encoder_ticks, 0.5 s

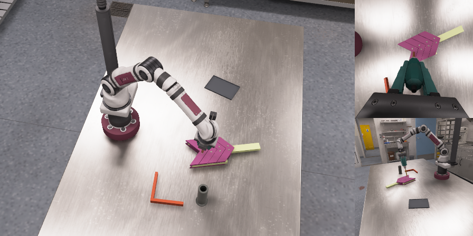R joints 29 38 82 -9 88 40, 393 -140 166, -6 35 -94, 98 -17 -12, 30. Camera 445 -1022 1514, -11 59 -80, 98 19 1
2377,2479,2985,1950,3044,2503,30

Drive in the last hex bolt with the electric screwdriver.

2408,2472,2821,1804,3188,2463,0
